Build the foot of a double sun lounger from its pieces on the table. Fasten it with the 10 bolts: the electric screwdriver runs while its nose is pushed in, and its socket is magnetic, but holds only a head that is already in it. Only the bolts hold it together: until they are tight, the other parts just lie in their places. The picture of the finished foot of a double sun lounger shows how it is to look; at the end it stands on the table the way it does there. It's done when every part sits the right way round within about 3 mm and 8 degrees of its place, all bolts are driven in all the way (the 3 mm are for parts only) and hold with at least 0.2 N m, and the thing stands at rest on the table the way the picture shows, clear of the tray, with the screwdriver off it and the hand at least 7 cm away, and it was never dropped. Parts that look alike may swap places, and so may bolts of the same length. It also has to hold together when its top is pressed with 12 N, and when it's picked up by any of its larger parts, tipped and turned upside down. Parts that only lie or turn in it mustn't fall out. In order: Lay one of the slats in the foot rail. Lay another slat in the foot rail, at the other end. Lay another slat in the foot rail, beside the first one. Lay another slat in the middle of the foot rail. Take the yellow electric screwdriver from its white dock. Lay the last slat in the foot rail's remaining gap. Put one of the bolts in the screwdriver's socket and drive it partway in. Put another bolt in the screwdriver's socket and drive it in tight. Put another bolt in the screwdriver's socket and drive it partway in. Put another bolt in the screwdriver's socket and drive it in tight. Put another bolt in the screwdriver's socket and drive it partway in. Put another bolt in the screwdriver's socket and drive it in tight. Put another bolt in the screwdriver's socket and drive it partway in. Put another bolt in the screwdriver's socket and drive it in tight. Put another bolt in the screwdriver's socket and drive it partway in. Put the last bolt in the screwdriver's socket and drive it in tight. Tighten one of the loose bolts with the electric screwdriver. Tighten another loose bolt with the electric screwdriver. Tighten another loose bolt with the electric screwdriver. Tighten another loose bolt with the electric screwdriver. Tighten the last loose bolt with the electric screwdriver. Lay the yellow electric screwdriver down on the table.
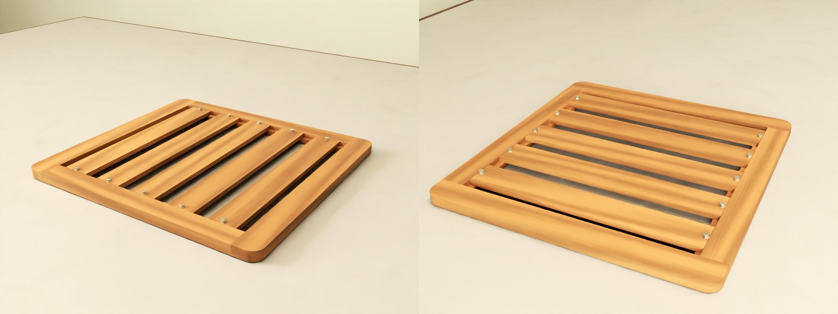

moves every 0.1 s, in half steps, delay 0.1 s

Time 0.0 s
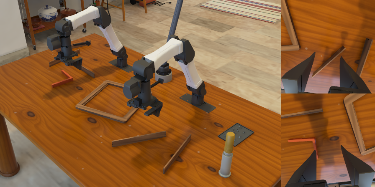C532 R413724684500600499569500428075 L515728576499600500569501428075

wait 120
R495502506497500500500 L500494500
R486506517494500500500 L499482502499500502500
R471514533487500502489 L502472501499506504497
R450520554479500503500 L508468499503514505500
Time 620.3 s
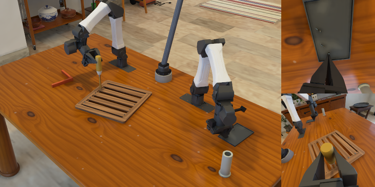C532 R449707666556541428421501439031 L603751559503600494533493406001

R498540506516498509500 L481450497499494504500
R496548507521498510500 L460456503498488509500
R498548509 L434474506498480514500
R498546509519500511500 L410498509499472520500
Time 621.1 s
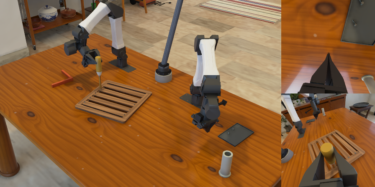C532 R449708665556541428421502439031 L575745563484598494559504419001

L380508531513466527500
R498544509 L386506539517466526500
L390504547521466524500
L390500553524466524500
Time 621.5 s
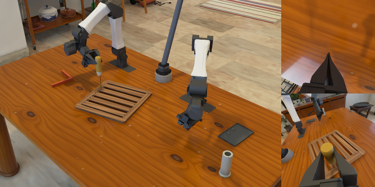C532 R449708665557541429421502438031 L554747570469595499573523436001

L390496556528468522500
L394494561531470519500
R496544507 L396492568535470517500
R496546507 L399492574538470514500
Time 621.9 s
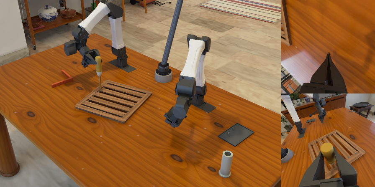C532 R449708665557541429421502438031 L534746581456589510580543458001

L403488577541470514500
L406484583543472511500
R498542509 L411480590547474507500
R499534510518500510500 L418476591551476502500
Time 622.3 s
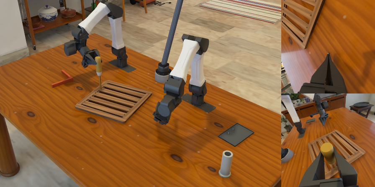C532 R449709665557541429421502438031 L518744595448582522581556484001

R499526507513500509500 L428474591554476499500
R499514504507500504500 L437470594555478495500
R502506501504500501500 L451472587552482492500
R502498501502500501500 L465476568541486493500
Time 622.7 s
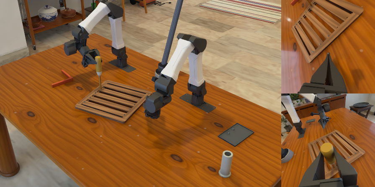C532 R449707665557540428421502439031 L504738614445571543583553518001

R500494500500500500500 L479484545527492494500
L490492523513496498500
hold
hold
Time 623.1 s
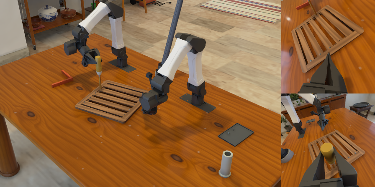C532 R449707666557540428421502439031 L502737619445568549583548527001

hold
hold
hold
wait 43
R503498500
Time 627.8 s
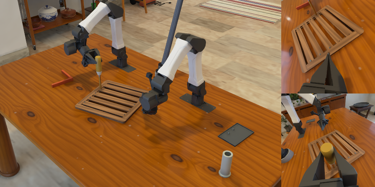C532 R449707666557540428421502439031 L502737619445568549583548527001

R508500499498500506500
R518502500497500513500
R534506503493502523500
R546508505491502532500
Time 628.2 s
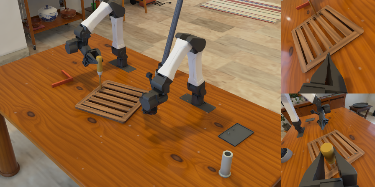C532 R452707666553543427421495439031 L502737619445568549583548527001

R553510506491502537500
R556512506490502539500
R553512506488502538500
R549508505488502535500
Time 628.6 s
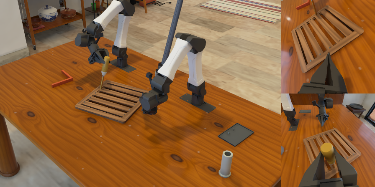C532 R461709667540551424423474442031 L502737619445568549583548527001

R537500503488500526500
R526492501489498519500
R516480500491496511500
R514462496493494505500
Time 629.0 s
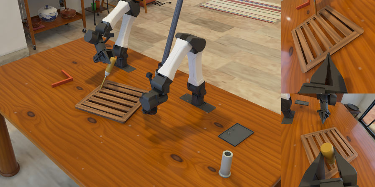C532 R467710668533553422427462444031 L502737619445568549583548527001

R519442487494488500500
R529426475493478499500
R545418457493466496500
R563418443494456495500
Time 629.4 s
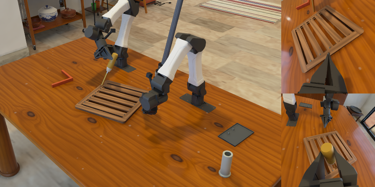C532 R471700664541553426433463436031 L502737619445568549583548527001

R578426432495450493500
R590438430495448493500
R600446428495446490500
R606454430495446490500
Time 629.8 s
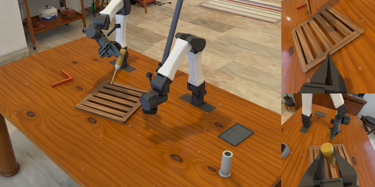C532 R486690651563552442454465418031 L502737619445568549583548527001

R609464436496448489500
R610474444498452490500
R605482456498456490500
R594492465498462490500
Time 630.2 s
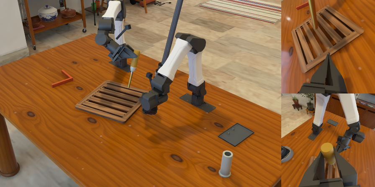C532 R505686640579550463478467408031 L502737619445568549583548527001

R567504471497474492500
R538514475497486492500
R517514480
R506506487
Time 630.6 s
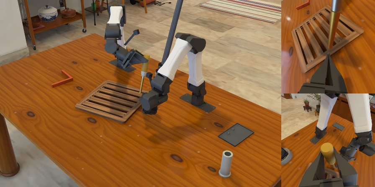C532 R513691634583549472487468406031 L502737619445568549583548527001

hold
R504490498
hold
hold
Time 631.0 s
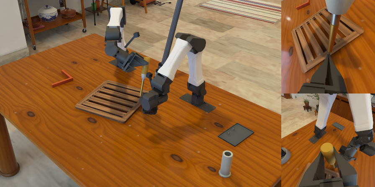C532 R513692634583549472487468406031 L502737619445568549583548527001

hold
R504486501
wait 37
R503488497495498493500
R502492491
R502494489494498495500 L499496502502500501500
R501494490 L500496503
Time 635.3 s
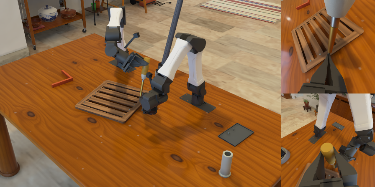C532 R513693633583549472487468406031 L502737620445568549583548527001

R499494492494500498500 L500494506503500503500
R498496493 L502490507506502502500
R497500497496500499500 L499488507507502504500
R496504502499500502500 L499486507
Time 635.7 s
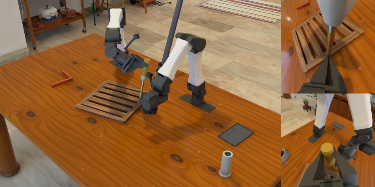C532 R513693632582549471486468406031 L502737620445568549583548527001

R496510505502502501500 L498486509509500505500
R495512506502502501500 L498486509
R490518523490496502500
R486524546476488500500 L498484511
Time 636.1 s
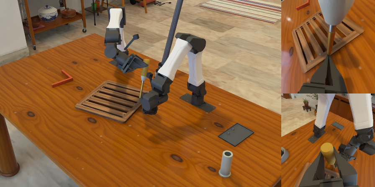C532 R512694633583548471487466407031 L502737620445568549583549527001

R483532559465484501500
R481538558459484501500 L498484511
R481540552456484502500 L499484513510500504500
R480538544459486501500 L499486513
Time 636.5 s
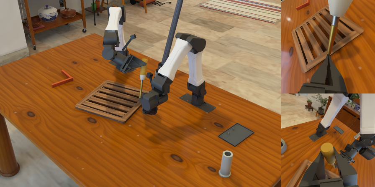C532 R510699644587540470497444417031 L502737620445568549583549526001

R485526527469490502500
R492514509
hold
hold
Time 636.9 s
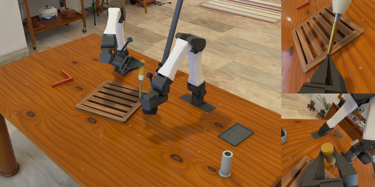C532 R508703649589535470501432427031 L502737620445568549583549526001

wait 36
R497502495495502503500 L501482514513500503500
R496504489492504506500 L503476521519502503500
R493510481489506512500 L503468527524502505500
R488520474488508516500 L504456535532502506500
R487528470489510522500 L504448541536504507500
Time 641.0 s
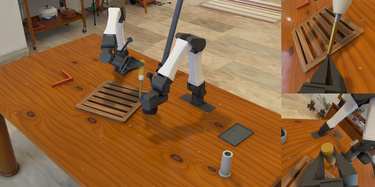C532 R508703649589535469501432427031 L502737620445567550583548527001

hold
R488522474488508516500 L502458534529504507500
R493512483492506509500 L503474521520502504500
R497502492495502503500 L501488508510500501500
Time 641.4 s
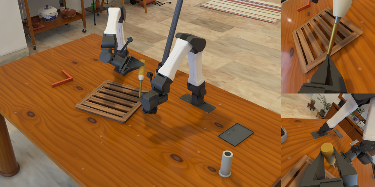C532 R508703649588536469502432427031 L502736620445566551583548527001

R500496494494500500500 L499492507506500502500
R501492496496498499500 L499496504504500501500
R503492497 L500496506504500501500
hold
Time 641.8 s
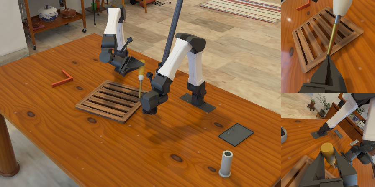C532 R508703649589535470502432427031 L502736620445567550583549527001

R500494497
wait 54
L499494504
L499494504504500501514
L499494504504500501511
hold
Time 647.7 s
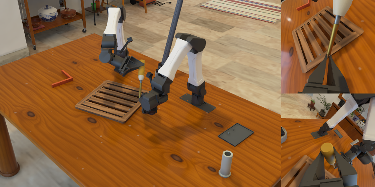C532 R508703649588535470502432427031 L502736620445567550583548527013

hold
R500490500493498496500 L500494503
R502490504494498495500 L504492495503500500500
R502486510497496495500 L512490486500500500500
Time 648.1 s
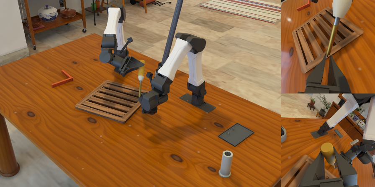C532 R508703649588535469502432427031 L502736619445567550583548528012

R498478514501496493500 L525484471496500499500
R497470516509496492500 L537480455491498498500
R504466511524502497500 L545484436481498497500
R516468506537510503500 L551494420474498496500
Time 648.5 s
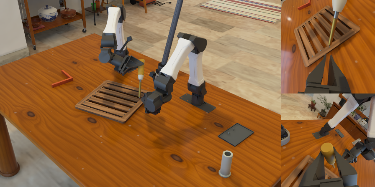C532 R508701651588538472502439421031 L508733612445570546583549526012

R534480498543524508500 L560508407467498495500
R551488494539536510500 L570520399464498493500
R548498494527538505500 L581528401464498490500
R534508495516532500500 L589528407464500487500
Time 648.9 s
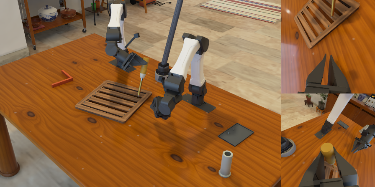C532 R514701650578553467487462409031 L521736594447580528585550516012

R523516498 L598526413466500484500
R513518498500506497500 L602522416468502482500
R505512497 L604518426472502481500
R503504497 L609514433476502479500
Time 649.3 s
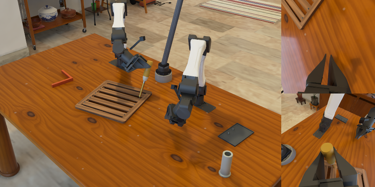C532 R517706650575555463480467408031 L539740578456589510590543505012

R503498497 L612512444480502477500
R503496497 L620510451481504476500
R504494498493498496500 L621508462485504474500
L623506469487504473500
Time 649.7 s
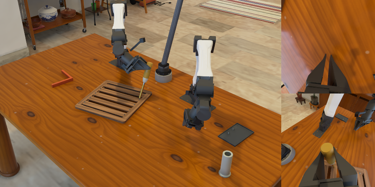C532 R517708650575555463480466408031 L560742567470596498596530498012

L625506479490504472500
R501488498 L629504485492506472500
L632502495497506473500
L630498500498506475500
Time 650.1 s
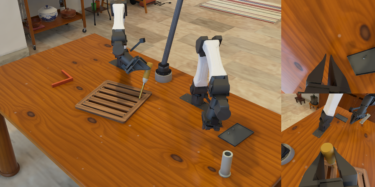C532 R516708650575555463479465408031 L584743564487599493599512494012

L625496508501504474500
L614498512503504476500
L588512515504504483500
L559526512505502488500
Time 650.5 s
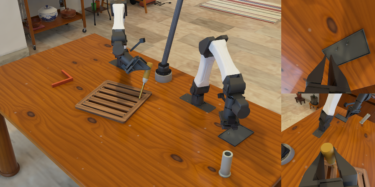C532 R516708650575555463479465408031 L605743565502600493600498491012

L533532508
L514528505
hold
L500508500
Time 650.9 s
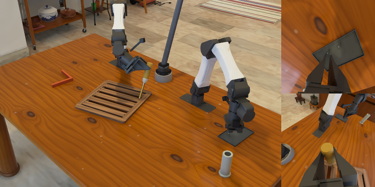C532 R516708650575555463479465408031 L609747566504600494600496491012

hold
L503502500
hold
hold
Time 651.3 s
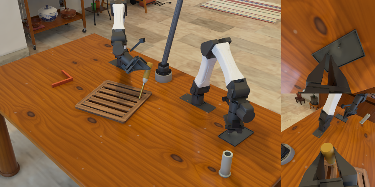C532 R516708650575555463479465408031 L609748566504600495600496491012

hold
hold
hold
hold
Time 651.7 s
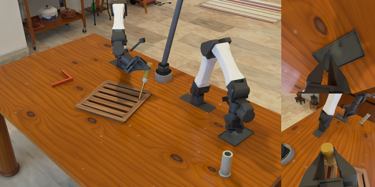C532 R516708650575555463479465408031 L609748566504600495600496491012

hold
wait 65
R503490503498498496500 L503506500
R502490504504498495500 L504512498498502499500
R502492507 L503518497
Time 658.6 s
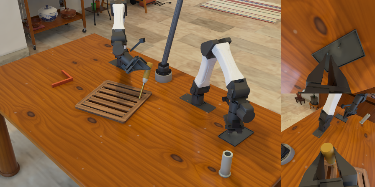C532 R516708650575555463479466408031 L609748566504600494600496491012

R506492508504498495500 L501520498
R508494507504498495500 L501516498
L503510500501500498488
R494486495509498489500
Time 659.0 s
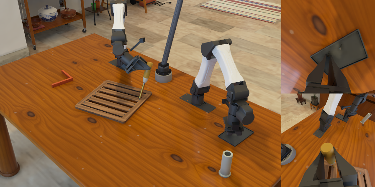C532 R517708651576555464480468408031 L609751566504600494599495491012

R480478480516496482500
R472474471520494475500
R471474467521494473500
R469476465519494472500
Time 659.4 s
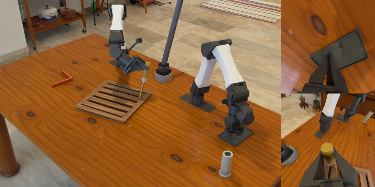C532 R513706647581551471479479405031 L609751566505600494599495491006

R468476464517494472500
R472480478505496476500
R483482496492496482500
R492486506
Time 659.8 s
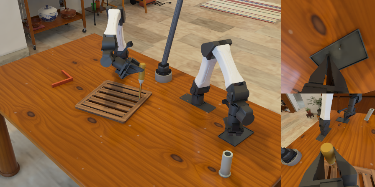C532 R508704641587544477478491403031 L609751566505600494599495491006

R498492506
R502494504495498493500
R502496501498498496500
R502498504500498497500
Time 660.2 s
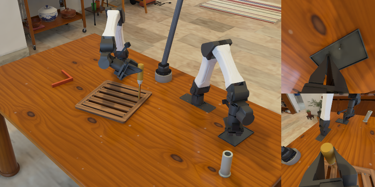C532 R506705642587542476478489403031 L609751566505600494599495491006

R505500507503498497500
R499500502508500497500
R494498492515500492500
R490498484519500490500
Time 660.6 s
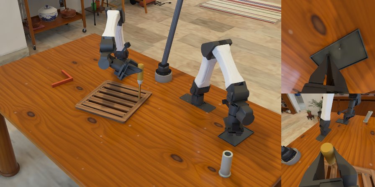C532 R506706642588542476479490403031 L609751566505600494599495491006

R488500477520500489500
R490500481
hold
R498502499
